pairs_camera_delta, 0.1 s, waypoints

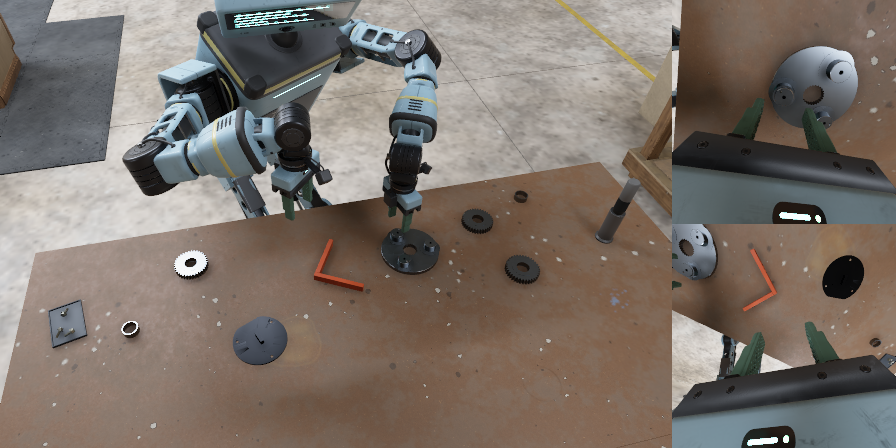R -82 -42 1131, 0 69 73, -52 62 -58, 57. L 168 -11 1375, 1 69 72, 47 64 -61, 54. Base. Camera 1078, -1 -69 -73

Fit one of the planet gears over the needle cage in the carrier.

R: position x=+1 y=-1 z=+1 rotation rx=+0.2 ry=+0.2 rz=-0.2 | L: position x=+0 y=+0 z=+0 rotation rx=-0.1 ry=+0.1 rz=-0.1 | base forward=+10 left=+21 turn_left=-2.4
